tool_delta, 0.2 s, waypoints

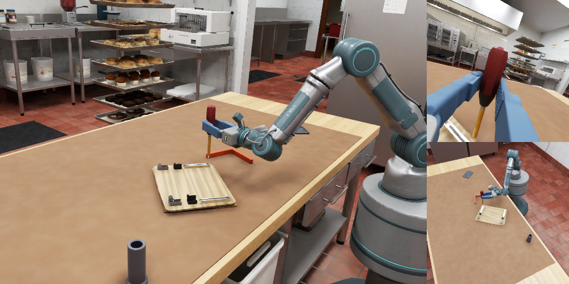R 28 428 1297, -68 -4 73, 73 -1 68, 30. Base. Camera 609, 2 36 93, 100 -7 0

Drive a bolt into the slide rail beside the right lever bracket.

R492494499505501502470
